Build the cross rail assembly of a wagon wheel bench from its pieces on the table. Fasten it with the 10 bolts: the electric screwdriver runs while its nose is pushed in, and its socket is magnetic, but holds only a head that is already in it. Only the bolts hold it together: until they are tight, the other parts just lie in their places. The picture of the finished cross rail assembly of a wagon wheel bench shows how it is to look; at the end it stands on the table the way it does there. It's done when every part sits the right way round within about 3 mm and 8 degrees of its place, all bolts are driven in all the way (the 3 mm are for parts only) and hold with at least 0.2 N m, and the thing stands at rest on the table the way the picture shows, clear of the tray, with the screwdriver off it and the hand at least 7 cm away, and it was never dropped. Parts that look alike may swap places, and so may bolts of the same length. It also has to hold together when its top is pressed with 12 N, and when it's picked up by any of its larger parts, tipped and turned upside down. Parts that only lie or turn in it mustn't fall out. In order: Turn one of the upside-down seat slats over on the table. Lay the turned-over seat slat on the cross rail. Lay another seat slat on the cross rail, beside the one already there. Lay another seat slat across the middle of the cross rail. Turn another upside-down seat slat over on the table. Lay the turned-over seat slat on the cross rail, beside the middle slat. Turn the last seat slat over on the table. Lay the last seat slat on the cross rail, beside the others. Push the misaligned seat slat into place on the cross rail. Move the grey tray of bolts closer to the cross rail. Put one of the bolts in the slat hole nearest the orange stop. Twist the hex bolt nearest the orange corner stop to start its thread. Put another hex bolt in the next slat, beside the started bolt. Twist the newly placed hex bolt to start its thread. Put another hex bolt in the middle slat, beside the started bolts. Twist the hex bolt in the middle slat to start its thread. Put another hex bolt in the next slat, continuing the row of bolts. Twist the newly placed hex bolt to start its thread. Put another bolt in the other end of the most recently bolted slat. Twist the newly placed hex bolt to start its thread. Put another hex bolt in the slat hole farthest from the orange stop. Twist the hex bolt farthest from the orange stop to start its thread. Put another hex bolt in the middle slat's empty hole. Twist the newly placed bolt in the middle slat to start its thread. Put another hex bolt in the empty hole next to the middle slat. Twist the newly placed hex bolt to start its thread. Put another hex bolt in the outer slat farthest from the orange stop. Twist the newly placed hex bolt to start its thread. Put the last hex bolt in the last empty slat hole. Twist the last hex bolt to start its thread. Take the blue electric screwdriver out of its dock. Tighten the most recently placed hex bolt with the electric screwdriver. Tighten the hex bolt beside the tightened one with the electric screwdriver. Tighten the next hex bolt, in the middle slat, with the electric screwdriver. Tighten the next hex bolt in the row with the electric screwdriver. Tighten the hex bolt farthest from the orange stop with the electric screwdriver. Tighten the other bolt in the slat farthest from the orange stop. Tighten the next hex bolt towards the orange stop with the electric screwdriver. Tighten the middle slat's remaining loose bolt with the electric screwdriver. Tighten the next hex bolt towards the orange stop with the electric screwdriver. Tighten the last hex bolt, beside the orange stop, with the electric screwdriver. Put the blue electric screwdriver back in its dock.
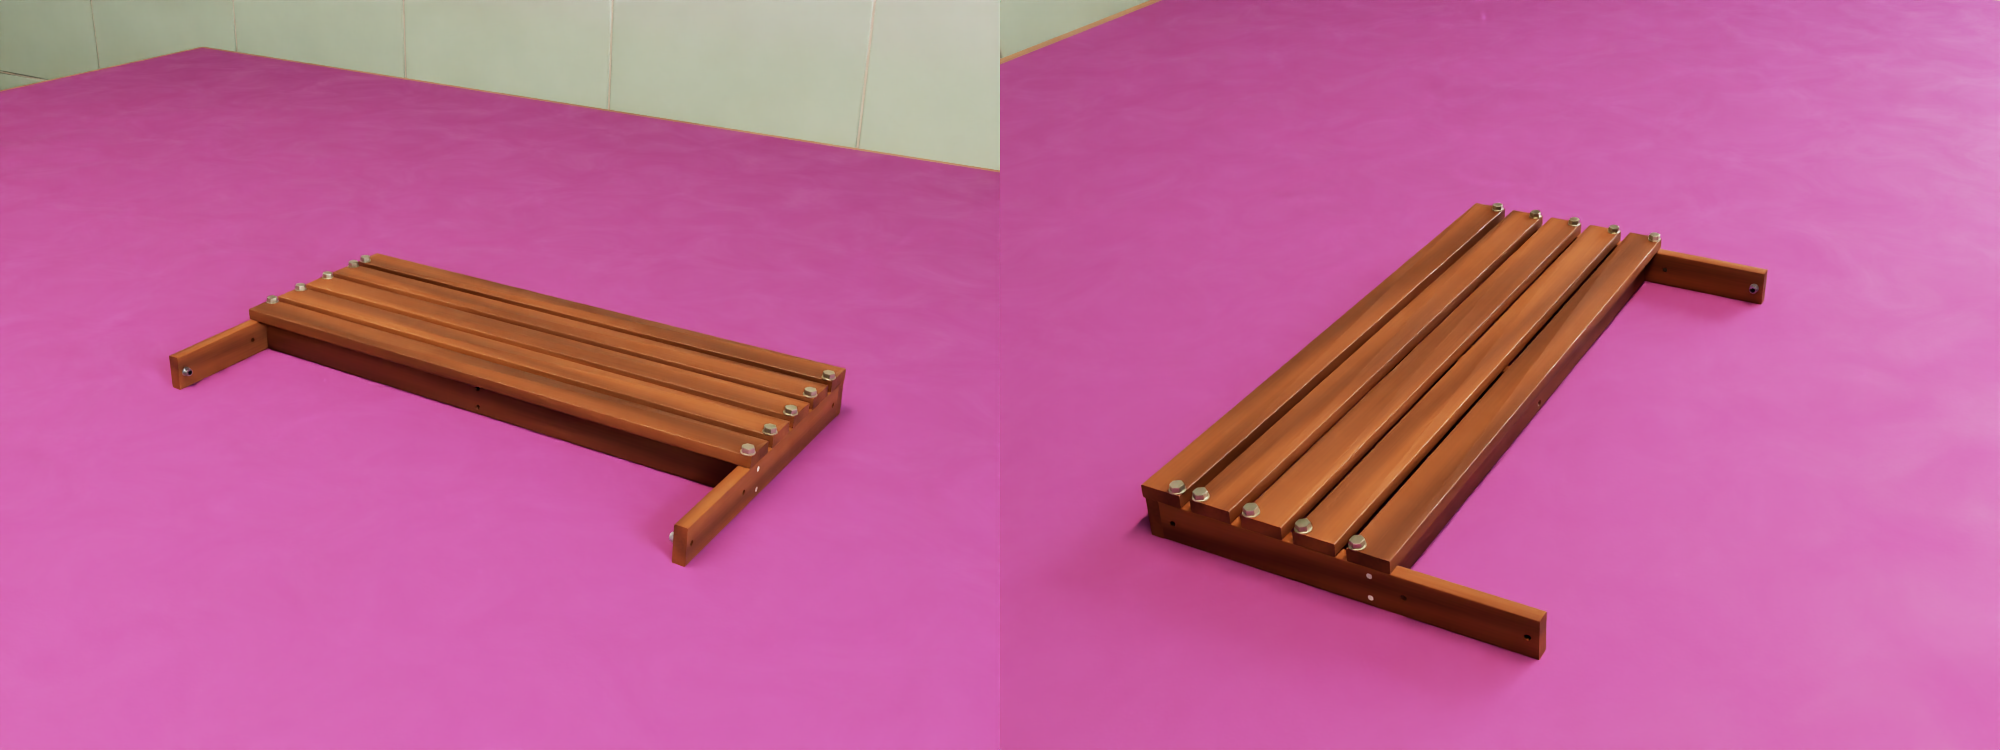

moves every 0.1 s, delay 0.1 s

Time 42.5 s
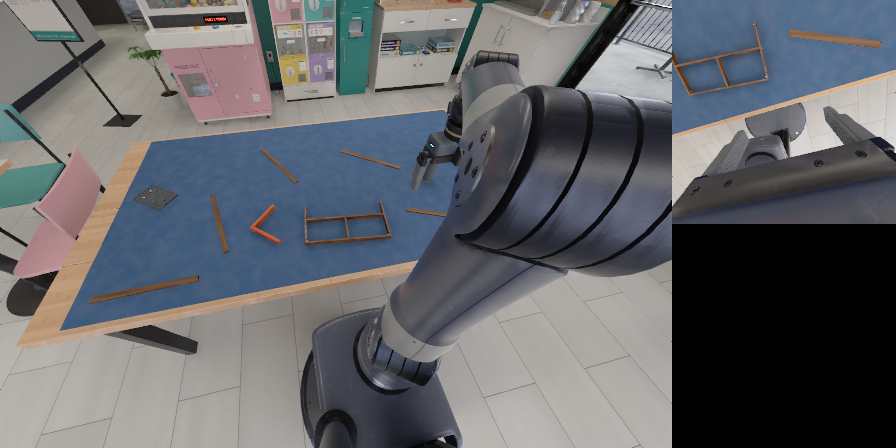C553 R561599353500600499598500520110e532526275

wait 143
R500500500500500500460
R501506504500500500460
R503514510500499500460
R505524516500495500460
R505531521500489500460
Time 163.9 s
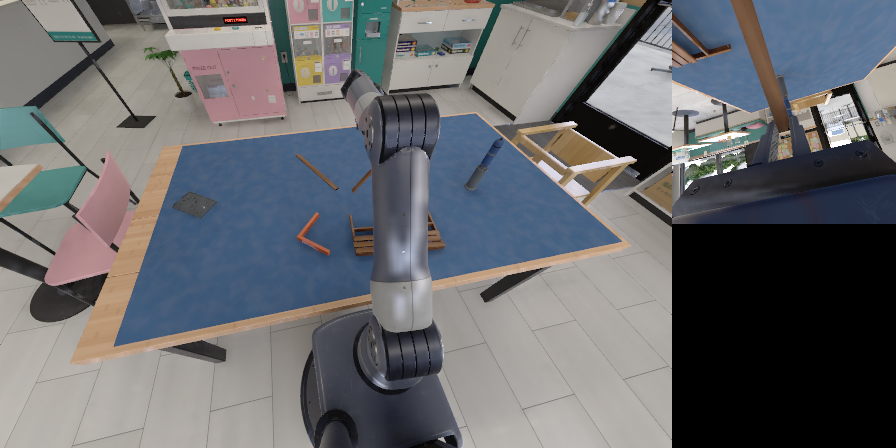C553 R563595422583553515482500598018e524545331

R508477504504498483500
R504480502504499482500
R501484500504499482500
R501487499504500482500
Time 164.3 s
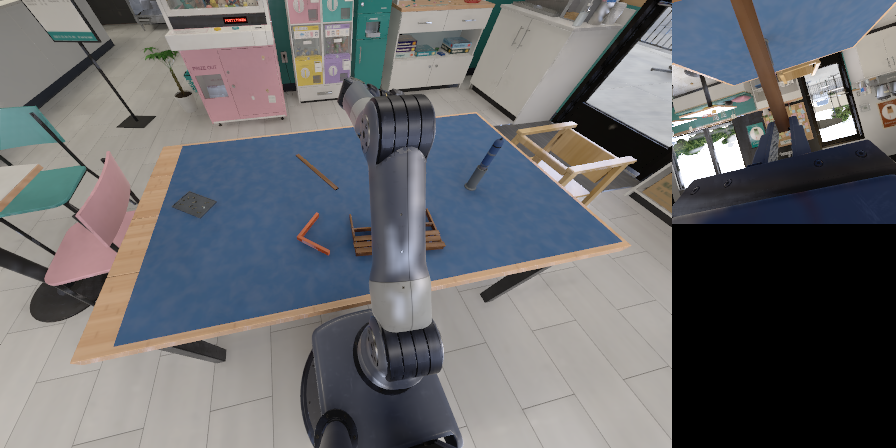C553 R566586424594528520480500598018e523546332

R501490499504500482500
R501497499503500483500
R501506498503501483500
R501513499504501483500
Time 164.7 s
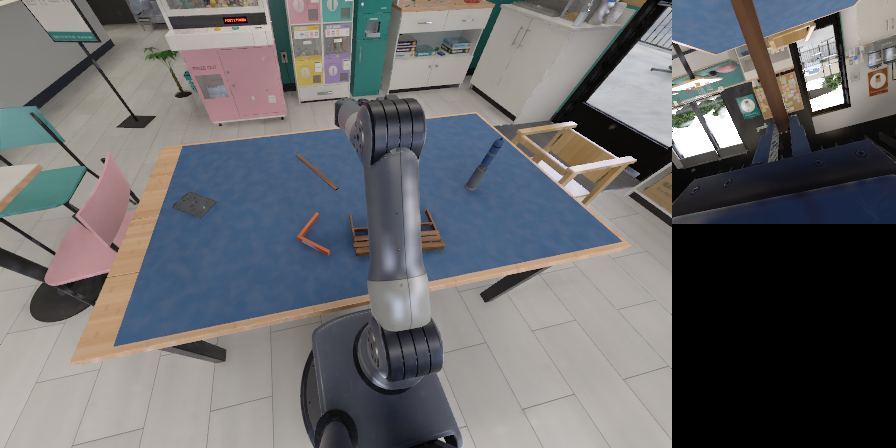C553 R566585424598502520480500598018e521550335

R501518499504500483500
R501518499503500484500
R501515499503500488500
R501511499502500492500
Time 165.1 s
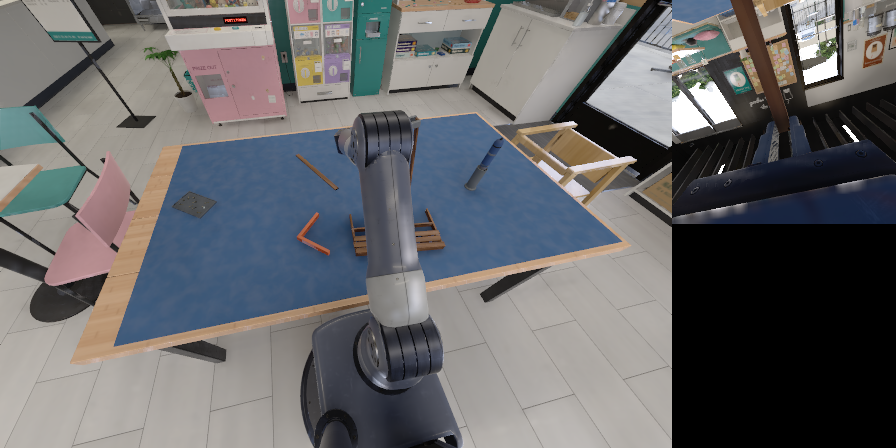C553 R566593424596478520480500598018e520558343

R501505498501500496500
hold
hold
hold
hold
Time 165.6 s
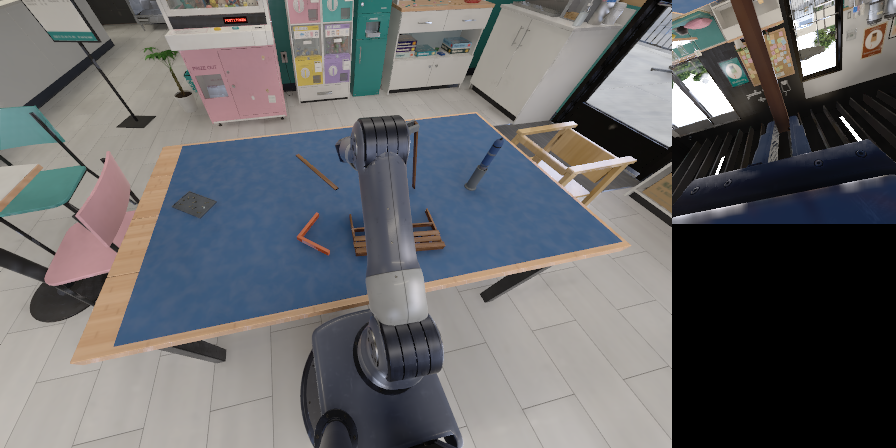C553 R566594424595474520480500598018e521560344

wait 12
R500501499
R500504499
R499507499
R495508498
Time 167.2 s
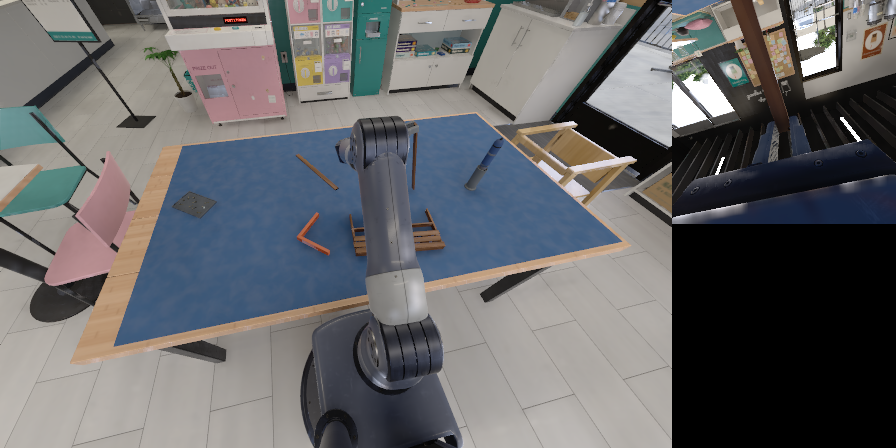C553 R565596424595474520480500598018e520561345

R490508497500500502500
R484510495498500508500
R479513494497500513500
R477515494496500516500
